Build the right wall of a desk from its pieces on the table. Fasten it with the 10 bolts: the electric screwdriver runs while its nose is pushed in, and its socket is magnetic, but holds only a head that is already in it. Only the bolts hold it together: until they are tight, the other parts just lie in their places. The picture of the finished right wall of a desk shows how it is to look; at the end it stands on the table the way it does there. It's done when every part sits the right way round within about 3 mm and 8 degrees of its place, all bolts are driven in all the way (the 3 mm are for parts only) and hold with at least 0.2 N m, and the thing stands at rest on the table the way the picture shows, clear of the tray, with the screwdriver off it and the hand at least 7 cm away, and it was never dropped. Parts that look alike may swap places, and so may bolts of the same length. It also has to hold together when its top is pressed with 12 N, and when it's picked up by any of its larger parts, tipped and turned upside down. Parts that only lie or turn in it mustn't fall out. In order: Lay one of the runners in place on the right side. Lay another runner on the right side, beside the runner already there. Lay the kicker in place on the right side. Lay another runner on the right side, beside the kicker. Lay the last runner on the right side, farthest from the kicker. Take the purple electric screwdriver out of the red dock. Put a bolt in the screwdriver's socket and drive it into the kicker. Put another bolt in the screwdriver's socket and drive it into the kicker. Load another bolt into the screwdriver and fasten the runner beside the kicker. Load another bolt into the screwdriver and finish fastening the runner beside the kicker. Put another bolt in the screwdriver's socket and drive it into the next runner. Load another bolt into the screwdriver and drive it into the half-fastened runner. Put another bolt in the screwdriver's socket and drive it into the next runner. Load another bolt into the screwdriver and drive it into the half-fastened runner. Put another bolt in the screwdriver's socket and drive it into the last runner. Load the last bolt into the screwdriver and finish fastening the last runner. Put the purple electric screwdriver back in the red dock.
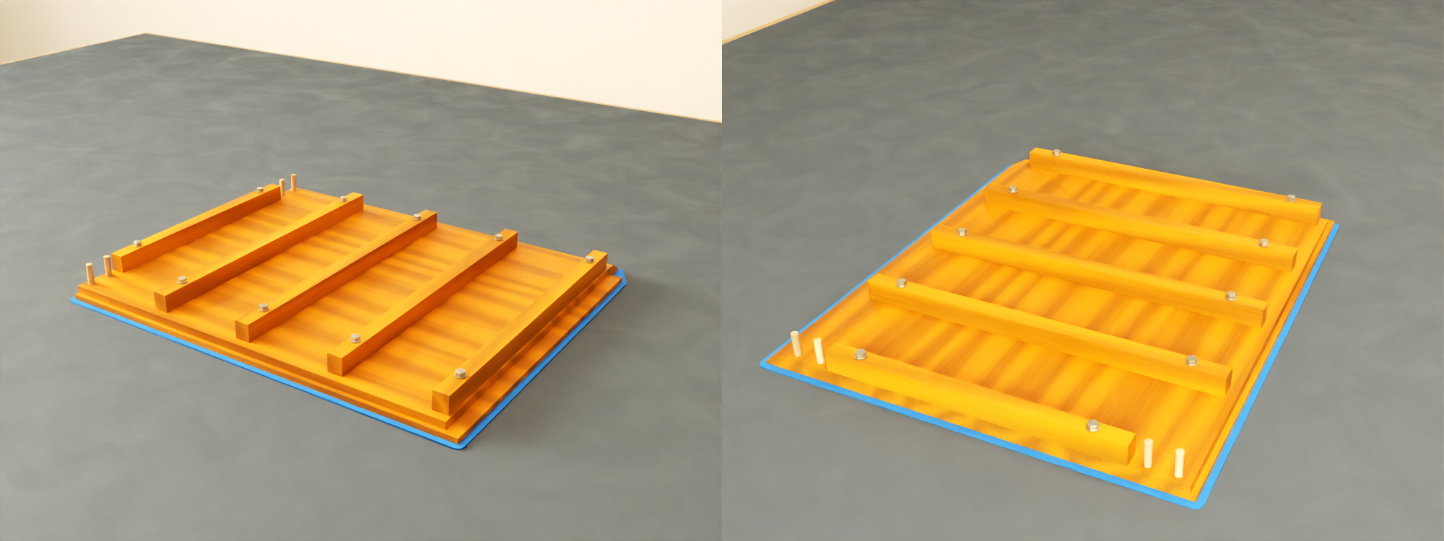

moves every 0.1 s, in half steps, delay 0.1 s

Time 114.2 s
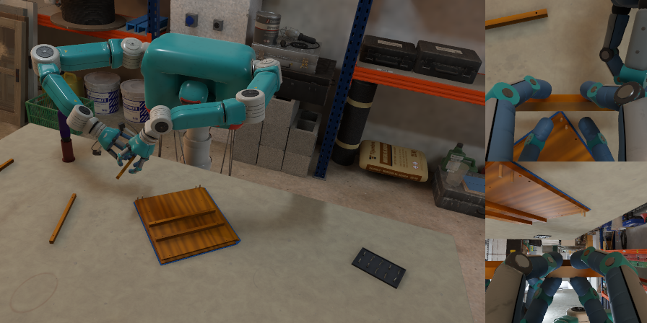C532 R430694549586550486546439564015t500486623i514500623m500515623r485500623e341639607 L430692530449586508452464580040t500526623i527500623m500473623r473500623e526636546

Ri484496491m499488494r517496491
Ri484496491m499488494r517496491
Ri484496491m499488494r517496491 Lt500496500i497500500m500504500r505500500
Ri484496491m499488494r517496491 Lt500495500i496500500r506500500
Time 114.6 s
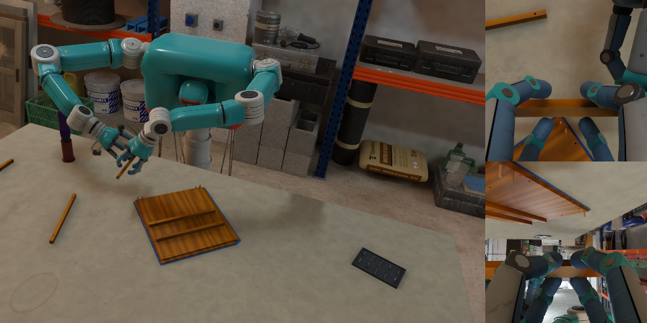C532 R430694549586550486546439564015t500486623i514500623m500515623r485500623e341639607 L429693530449586508452464580040t500526623i527500623m500473623r473500623e526636546

Ri484496491m499488494r517496491 Lt500495500i496500500m500505500r506500500
Ri485496491m499488494r517496491 Lt500495500i496500500m500505500r506500500
Ri485496491m499488494r517496491 Lt500495500i496500500m500505500r506500500
Ri485496492m499488494r517496491 Lt500495500i496500500m500505500r506500500
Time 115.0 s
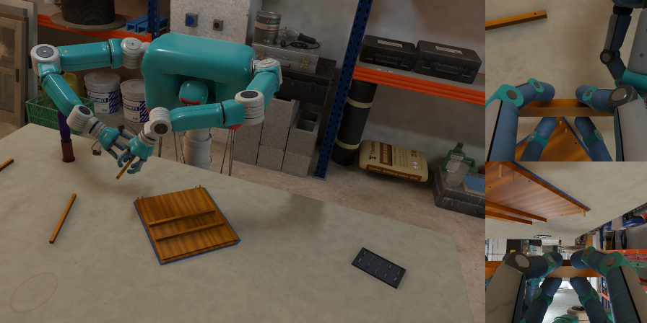C532 R430694549586550486546439564015t500486623i514500622m500515623r485500623e341639607 L430693530449586508452464580027t500520623i522500623m500479623r481500624e526636546

Ri485496492m499488494r517496491 Lt500495500i496500500m500505500r506500499
Ri485496492m499488494r517496491 L500496500t500495500i496500500m500505500r506500499
Ri485496492m499488494r517495491 Lt500498500i496500500m500505500r502500500
Ri485495492m499488494r517495491 Lt500500499i495500500m500505500
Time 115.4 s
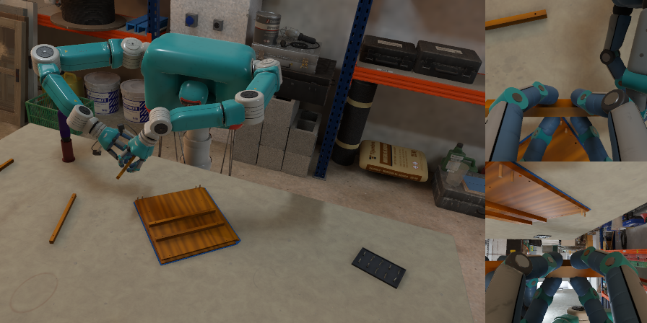C532 R430694549585550486546439564015t500486623i514500622m500515623r485500623e341639607 L429693530449586508452464580017t500515624i518500623m500484623r485500624e526636546

Ri485495492m499488494r517495491 Li495500500m500501500r500500499
Ri485495492m499488494r517495491 Lt500498499i499500500m500502499r502500499
Ri485495492m499488494r517495491 Lt500493498i495500497m500508496r509500496
Ri485495492m499489494r517495491 Lt500489496i489500494m500514493r515500493
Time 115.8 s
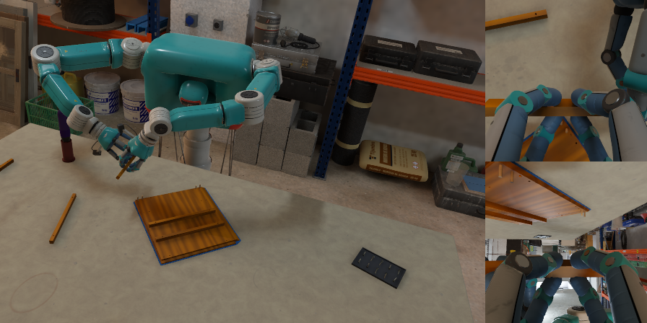C532 R430694549586550486546439564015t500486623i514500622m500515623r485500623e341639607 L429693530449586508452464580016t500515623i515500624m500486624r485500624e526636546

Ri485495492m499489494r517495491 Lt500487494i484500491m500517490r518500490
Ri485495492m499489494r517495491 Lr517500491
Ri485495492m499489494r517495491 Lt500489494i486500492m500516491
Ri485495492m499489495r517495491
